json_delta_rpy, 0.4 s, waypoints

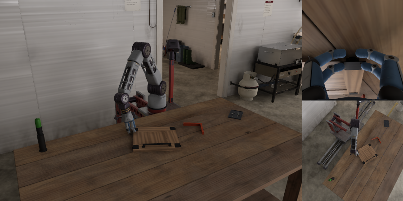R 608 -374 9, 10 22 -97, -90 44 0, 18, tips 18 -20 128, 18 14 128, -18 27 131, -18 -27 131. Base. Camera 2023 -1037 881, -80 46 -38, 50 87 0

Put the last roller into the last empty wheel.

{"arm": {"position": {"x": -0.1, "y": 0.0, "z": 0.1}, "grip": 0.34, "thumb": {"thumb_x": 0.0, "thumb_y": -9.6, "thumb_z": 2.2}, "index": {"index_x": 0.0, "index_y": 16.8, "index_z": 3.2}, "middle": {"middle_x": 0.0, "middle_y": 3.0, "middle_z": 0.0}, "ring": {"ring_x": 0.0, "ring_y": -3.0, "ring_z": 0.1}}, "base": {"forward": 0.0, "left": -0.2, "turn_left": 0.0}}
